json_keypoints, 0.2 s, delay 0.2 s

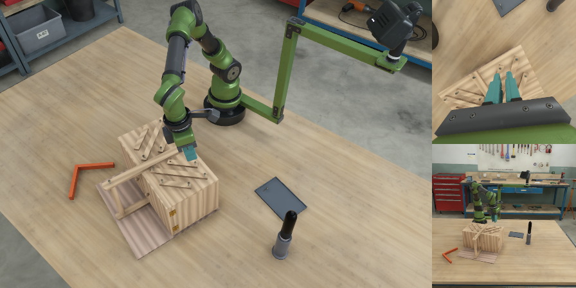R 389 183 1004, -13 9 -99, 58 81 0, 13. Camera 813 622 1745, -50 -41 -76, -63 77 0
{"arm": {"points": [404.8, 171.7, 1121.9, 379.3, 169.5, 1003.5, 398.5, 196.4, 1003.5]}}

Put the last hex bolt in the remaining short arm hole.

{"arm": {"points": [384.3, 202.6, 1108.5, 348.8, 192.3, 993.2, 354.6, 224.8, 993.3]}}
